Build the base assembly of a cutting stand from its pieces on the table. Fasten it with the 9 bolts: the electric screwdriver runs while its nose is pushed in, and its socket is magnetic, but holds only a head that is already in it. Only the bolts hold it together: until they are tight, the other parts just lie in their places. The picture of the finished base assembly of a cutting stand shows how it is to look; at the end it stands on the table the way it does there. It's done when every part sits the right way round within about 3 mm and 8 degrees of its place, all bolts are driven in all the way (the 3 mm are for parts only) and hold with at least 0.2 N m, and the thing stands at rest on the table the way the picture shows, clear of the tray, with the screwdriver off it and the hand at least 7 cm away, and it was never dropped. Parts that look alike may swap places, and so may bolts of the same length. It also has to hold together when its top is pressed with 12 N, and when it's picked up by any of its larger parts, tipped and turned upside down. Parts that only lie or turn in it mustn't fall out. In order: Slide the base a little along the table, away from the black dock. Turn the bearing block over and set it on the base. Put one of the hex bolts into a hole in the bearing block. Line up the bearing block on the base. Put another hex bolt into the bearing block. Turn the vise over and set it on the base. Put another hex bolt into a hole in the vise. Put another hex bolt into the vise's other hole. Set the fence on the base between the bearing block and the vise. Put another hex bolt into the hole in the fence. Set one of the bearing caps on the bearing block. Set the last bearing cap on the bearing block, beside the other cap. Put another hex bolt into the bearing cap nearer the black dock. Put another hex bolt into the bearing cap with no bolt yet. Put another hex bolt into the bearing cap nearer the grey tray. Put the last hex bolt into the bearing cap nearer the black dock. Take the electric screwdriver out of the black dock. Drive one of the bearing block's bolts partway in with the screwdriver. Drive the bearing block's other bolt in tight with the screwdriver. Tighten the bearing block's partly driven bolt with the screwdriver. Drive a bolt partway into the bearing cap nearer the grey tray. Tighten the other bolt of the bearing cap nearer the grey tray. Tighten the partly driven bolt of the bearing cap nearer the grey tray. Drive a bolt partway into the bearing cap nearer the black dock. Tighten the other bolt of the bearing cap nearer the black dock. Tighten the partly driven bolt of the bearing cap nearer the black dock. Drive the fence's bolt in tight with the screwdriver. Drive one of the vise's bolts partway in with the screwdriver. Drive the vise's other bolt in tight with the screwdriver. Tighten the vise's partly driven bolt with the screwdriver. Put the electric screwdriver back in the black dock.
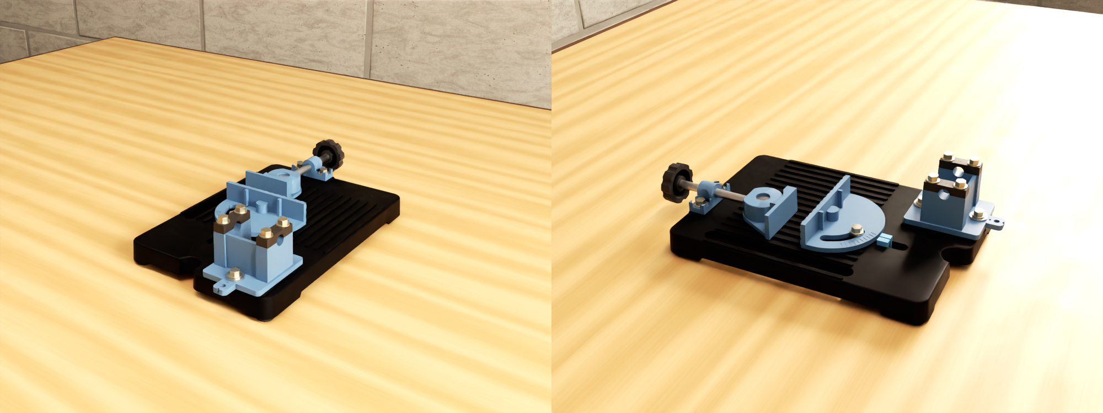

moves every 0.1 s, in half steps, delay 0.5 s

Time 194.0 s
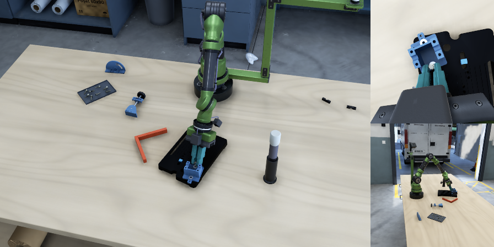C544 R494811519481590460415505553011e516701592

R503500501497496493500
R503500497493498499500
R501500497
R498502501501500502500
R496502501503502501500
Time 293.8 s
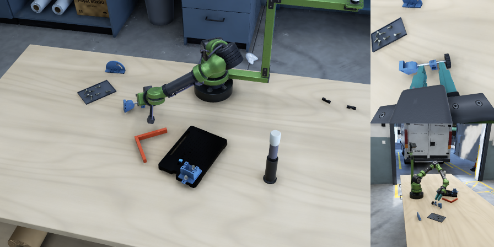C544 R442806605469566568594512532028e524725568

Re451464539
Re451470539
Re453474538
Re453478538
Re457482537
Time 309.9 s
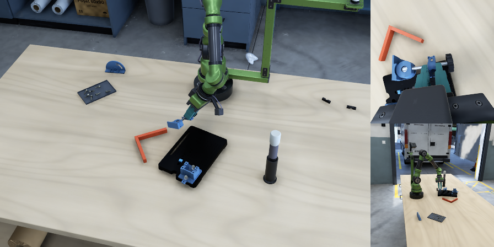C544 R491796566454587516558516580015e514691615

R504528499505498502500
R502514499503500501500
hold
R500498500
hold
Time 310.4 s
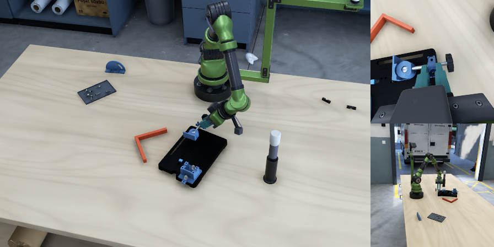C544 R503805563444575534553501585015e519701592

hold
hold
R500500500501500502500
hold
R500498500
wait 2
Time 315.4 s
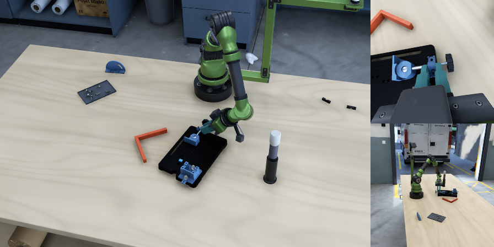C544 R503811563439571535551502586015e522707584

hold
R500500500500500500515
R500500500500500500512
hold
hold
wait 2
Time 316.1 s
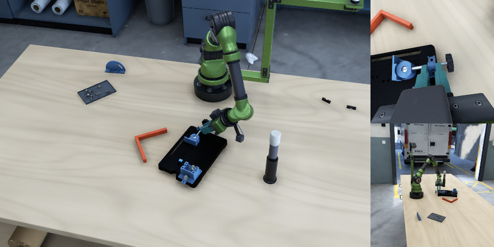C544 R503811563439571535551502586015e522707584

hold
hold
hold
hold
hold
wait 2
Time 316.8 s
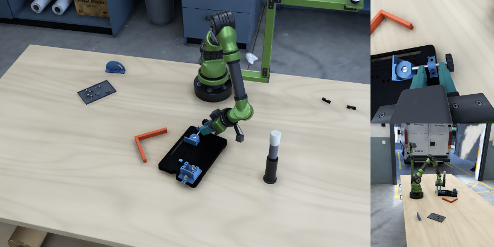C544 R503811563439571535551502586027e522707584

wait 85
R506494498
R513482495
R511472491499500498495
R500468489500498496500
R474476495501496493500
R441494502500494489505
R418504509500492485500
R408506511500490485500
R403506511500488483500
R401508512498488484500
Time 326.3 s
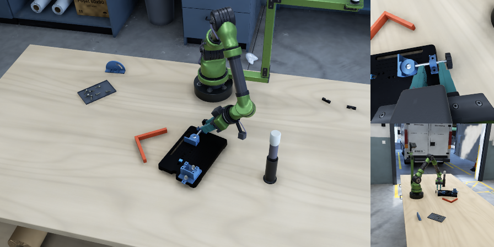C544 R504805561440573534550501586027e520703589

R403506511498488484500
R404506513500488483500
R404506519498488484500
R407508527498488486500
R409508532498486486500
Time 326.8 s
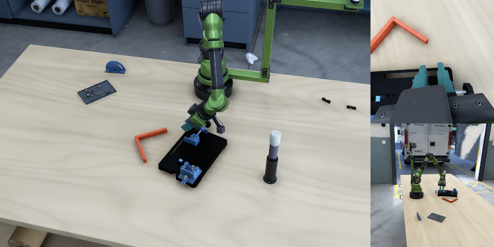C544 R480806563449581529542494591022e509699596

R412508538498486484500
R415506545496488484500
R419508550497488486500e451502533
R424508557497486486500
R430504563497486486500
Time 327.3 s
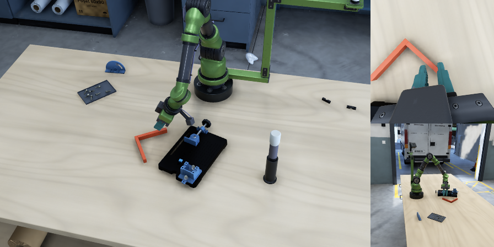C544 R456808568458588524531489594022e500698600

R434504567497488486500
R437506573497488486500
R441506578497488488500
R447506582496488489500e470508532
R449506583496488489500e475510523
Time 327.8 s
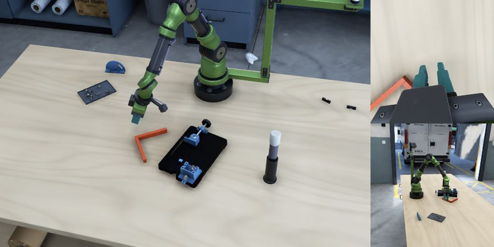C544 R431810583470594516516489598022e486699610

R449506581496488491500e470514521
R449504581496488491500e465518521
R447502584496488489500e463522519
R447502584496488489500
R449504583496488491500
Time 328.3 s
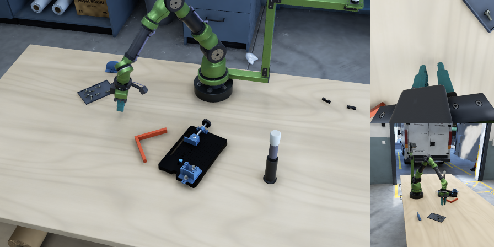C544 R416812602480597510506491599022e477701619

R452504578496488491500
R457504569497488493500
R465504557496490495500e464538491
R471504546496494495500e468536491
R480502530499496496500
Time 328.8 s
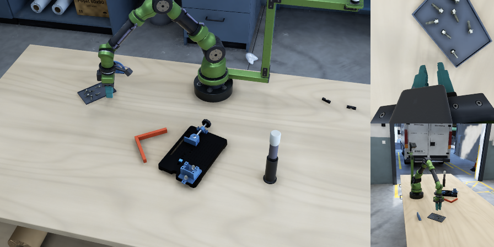C544 R400813627490599504493496600022e465708626

hold
R499500503
hold
hold
hold
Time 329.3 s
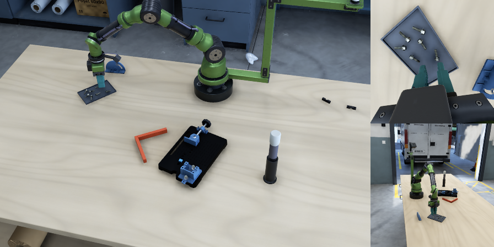C544 R391814643496600499485500599022e457716624

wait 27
R500504500500500500493e497504493
R501514502
R501522502e491512489
R501520502
R500516500
R498514501500502500500e494510490
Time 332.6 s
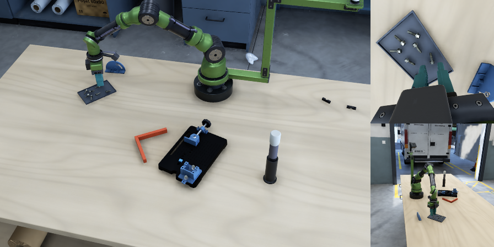C544 R390814644497600500485500599022e456718624

R500510500
hold
hold
R500500500500500500484
hold
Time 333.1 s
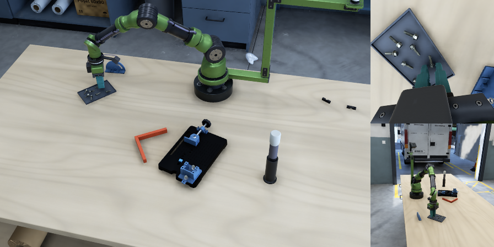C544 R390819645497600500485500599015e453721622

hold
hold
hold
hold
hold
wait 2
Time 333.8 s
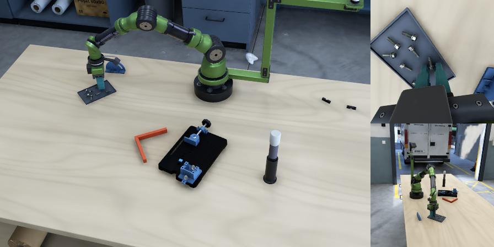C544 R390820645497600500485500599011e453721622

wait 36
R500498500
R500484500e504498488
R501468497e508494477
R511458489498502494500e513490473
R522452480494506490500
R538452461491508484500
R553460444489512478500e526478479
R561474426488512477500
R563486416488512475500
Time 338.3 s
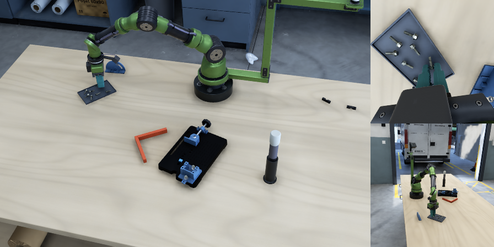C544 R391815644498600499486500599011e455720618

R562494413488512475500e520486485
R561498411490512476500
R561500411490512476500
R561498411490512476500
R564496414490512474500
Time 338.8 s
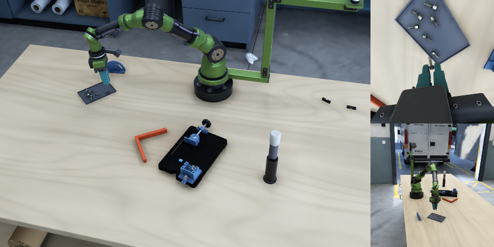C544 R402805632512599491495510599011e461715614

R568496418491512473500
R574496423491512473500
R578496426492512471500
R582496430492512469500
R587496437492512469500
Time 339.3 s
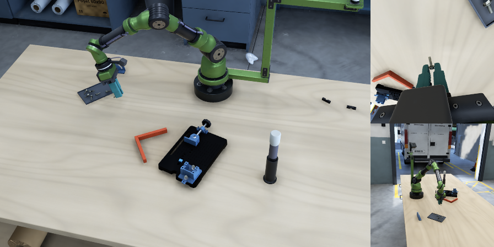C544 R420804605534591478511519597011e467712607

R592494444494512468500
R594494449494510468500
R597494457494510468500
R597494463495510465500
R599492469495508465500e511500485
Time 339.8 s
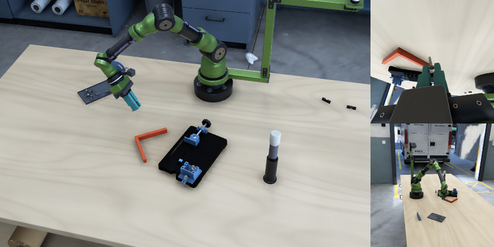C544 R442803585554577466528521594011e472710603

R601492472495508465500
R601494477497508465500
R596496481497506467500
R585498485496504469500
R570504487497504471500
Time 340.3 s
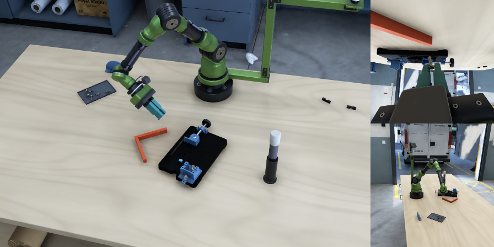C544 R468801572571556456543515589011e476708600

R546514490497502477500
R524522495498502484500
R508524499
R502520499501500497500
R500512500
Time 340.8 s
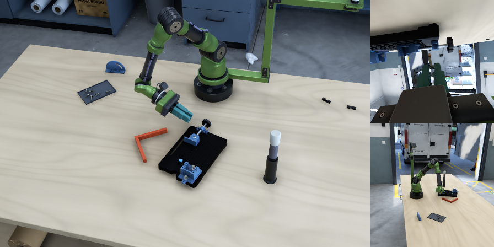C544 R494800566581530450551503586011e475712595

hold
hold
hold
hold
hold
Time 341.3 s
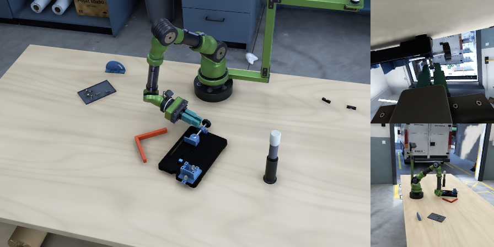C544 R499805565584520449552498585011e470719592

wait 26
R499502498499502503500
R499504498
hold
R500504500498500501500
hold
hold
R500500500499500498500
